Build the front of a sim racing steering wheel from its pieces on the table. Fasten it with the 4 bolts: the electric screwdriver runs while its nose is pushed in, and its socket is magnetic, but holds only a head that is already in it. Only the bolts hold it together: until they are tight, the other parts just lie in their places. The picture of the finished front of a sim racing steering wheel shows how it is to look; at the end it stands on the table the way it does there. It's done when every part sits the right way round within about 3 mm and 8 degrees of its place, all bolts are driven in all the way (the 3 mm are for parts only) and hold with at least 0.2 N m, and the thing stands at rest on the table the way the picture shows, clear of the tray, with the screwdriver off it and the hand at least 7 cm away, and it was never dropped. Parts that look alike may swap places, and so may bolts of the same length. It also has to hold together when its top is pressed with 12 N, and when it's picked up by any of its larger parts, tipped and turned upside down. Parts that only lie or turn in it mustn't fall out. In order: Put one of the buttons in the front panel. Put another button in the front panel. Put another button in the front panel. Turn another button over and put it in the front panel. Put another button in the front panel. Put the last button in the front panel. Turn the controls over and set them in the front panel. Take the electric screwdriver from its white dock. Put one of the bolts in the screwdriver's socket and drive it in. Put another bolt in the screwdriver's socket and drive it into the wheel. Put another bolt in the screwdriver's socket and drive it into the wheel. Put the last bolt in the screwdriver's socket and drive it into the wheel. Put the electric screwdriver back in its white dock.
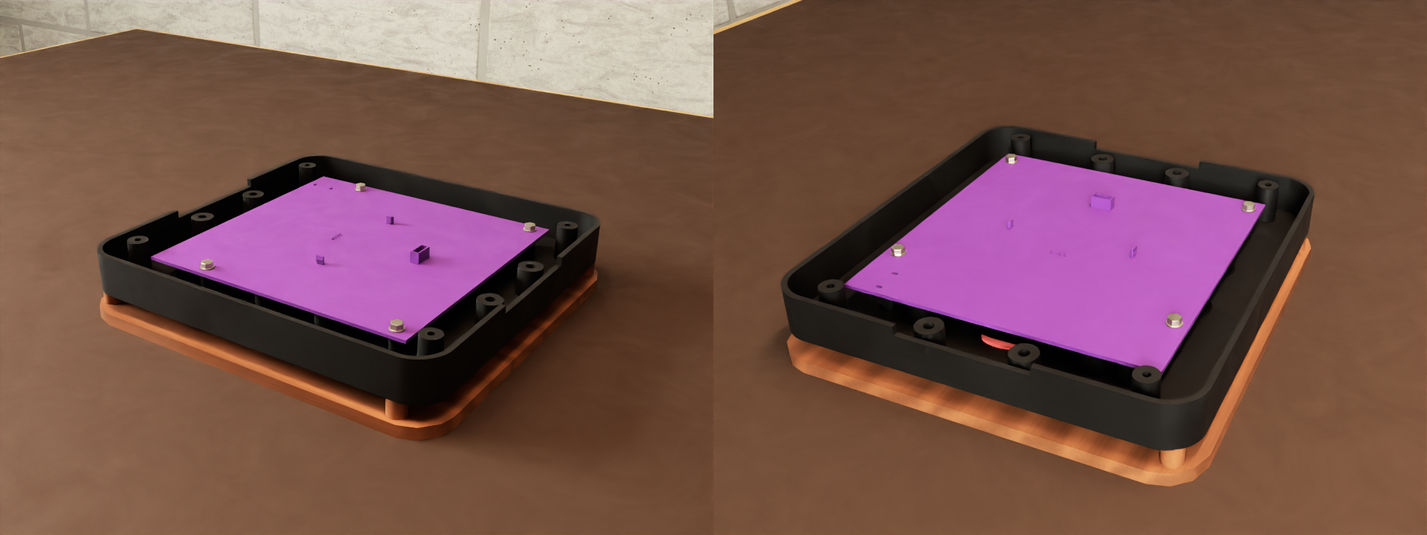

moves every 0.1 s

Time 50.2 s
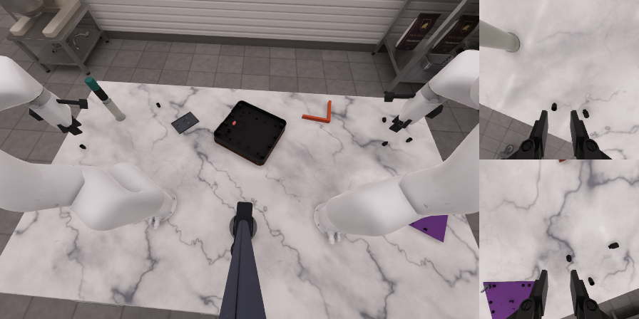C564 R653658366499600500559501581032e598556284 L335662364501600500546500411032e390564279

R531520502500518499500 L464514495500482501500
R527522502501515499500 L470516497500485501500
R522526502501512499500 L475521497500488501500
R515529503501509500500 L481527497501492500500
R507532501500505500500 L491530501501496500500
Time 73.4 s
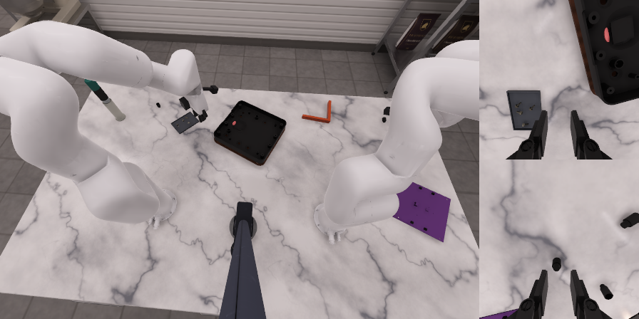C564 R664684367500600500576500565032e590566319 L451674388501600501565500424033e419557305

L451500491e473500484
L449500491
L451499492
L450499492
L450498491
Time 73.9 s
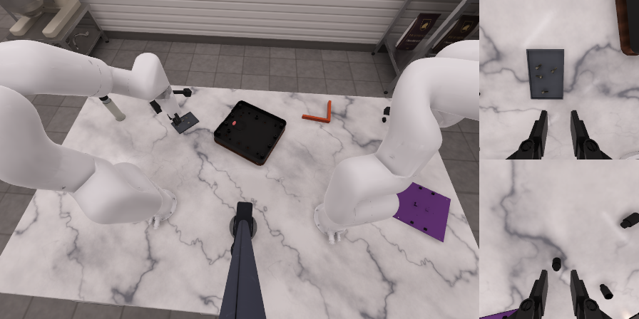C564 R664684367500600500576500565032e590566319 L425674384501600501565500424032e406558295

L448497488
L451497487
L450498486
L451499483
L453499481e491507477
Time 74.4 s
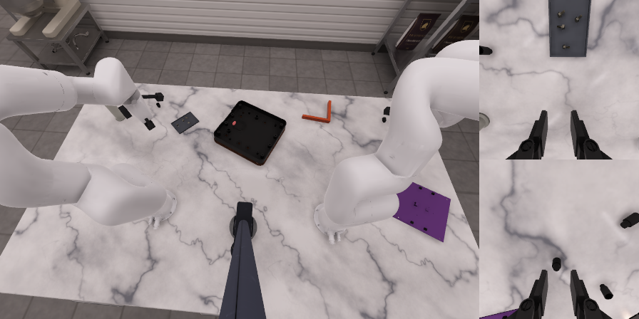C564 R664684367500600500576500565032e590566319 L398673376501600501565500424033e400560283

L455499478
L455498476
L456498475
L454498474
L454497474
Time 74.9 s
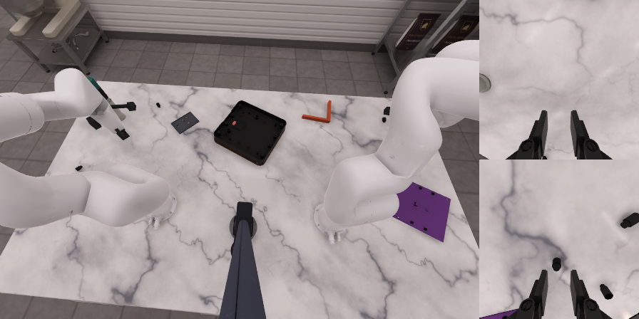C564 R664684367500600500576500565032e590566319 L374672363501600501565500424032e399564271

L454497475
L455497475e500504490
L454497476
L455497477
L454498476
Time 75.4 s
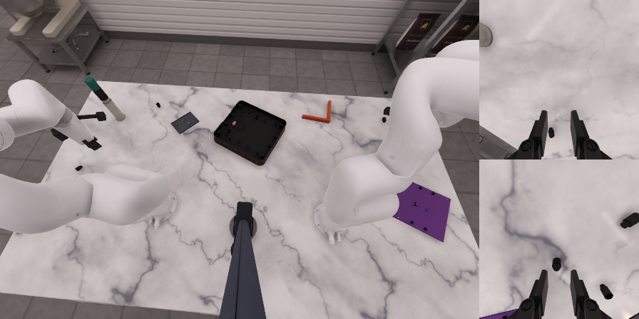C564 R665682367500600500576500565032e591564319 L352669350501600501565500424032e400565266

L455500476
L460502478e492502502
L465507481
L472514485
L484521491
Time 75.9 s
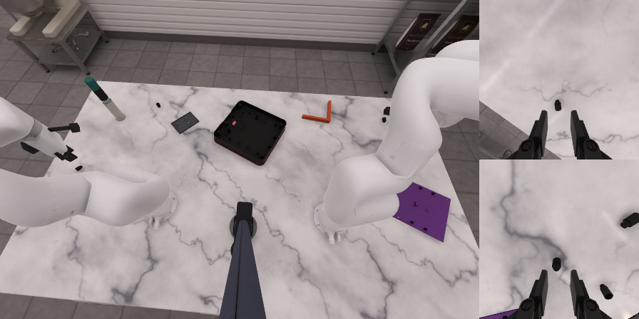C564 R665682367500600500576500565032e591564319 L332672339501600501565500424032e396565268

L491526494
L498525499
L500522500
L501516501
L501509501
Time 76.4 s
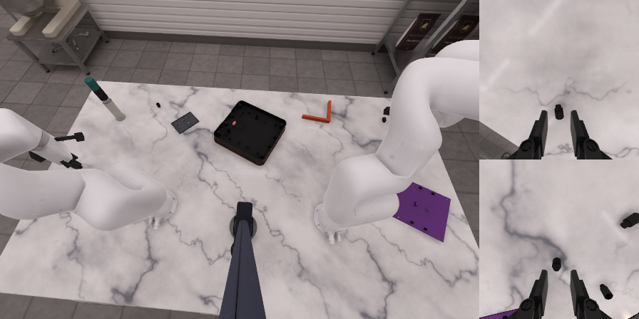C564 R664684367500600500576500565032e590566319 L328685338501600500565500424033e388569271

L501504501
hold
hold
L500500500
hold
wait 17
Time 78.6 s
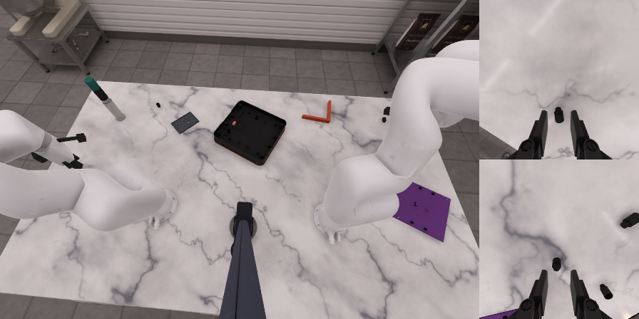C564 R664684367500600500576500565032e590566319 L328686338500600500565500424033e387569272

L500501501500499500500
L500503501500497500500
L499507501500495500500
L499509500500494500500
L500511501500495500500
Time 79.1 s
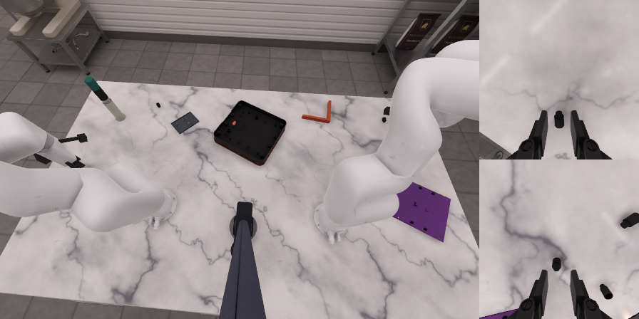C564 R664684367500600500576500565032e590566319 L328689338500600500571500429033e386569273

L500511501500496501500
L500511501500497500500
L500508500500498500500
L500506500
hold
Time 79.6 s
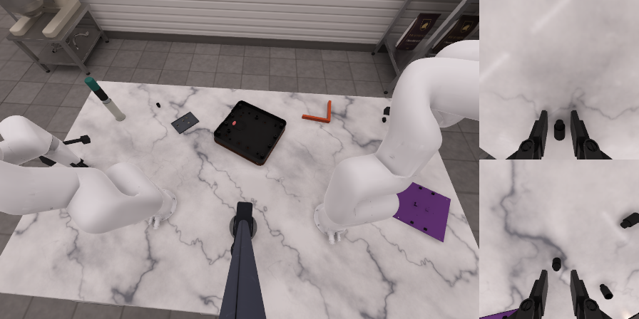C564 R664684367500600500576500565032e590566319 L328694339500600500573500432033e382571274

L500502500
hold
L500500500500500500468
hold
hold
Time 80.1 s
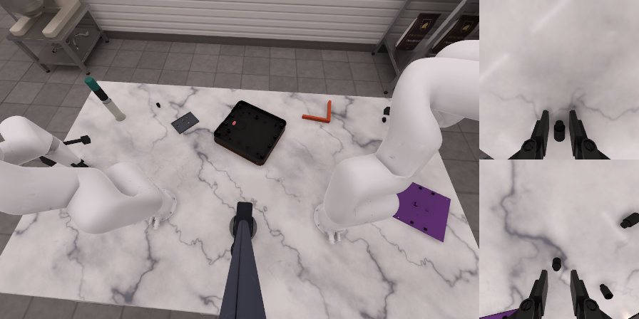C564 R664684367500600500576500565032e590566319 L328694339500600500573500432024e382571274

hold
hold
hold
hold
hold
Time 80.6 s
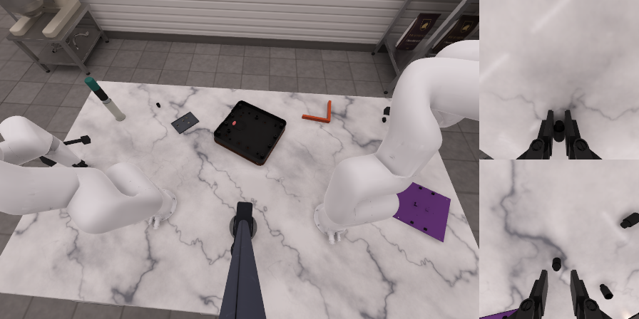C564 R664684367500600500576500565032e590566319 L328694339500600500573500432015e382571274

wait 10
L500497500
L500493500
L500485500
L500478500
L502472501
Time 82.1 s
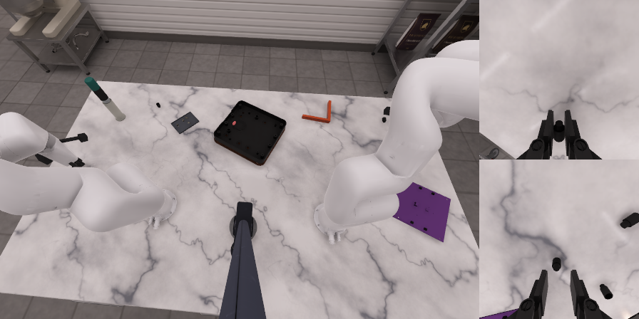C564 R665682367500600500576500565032e591564319 L329688338500600500573500432015e387567274

L505470501499498498500
L513474504499495496500
L520478507499492494500
L531487508499489491500
L538492509498486490500
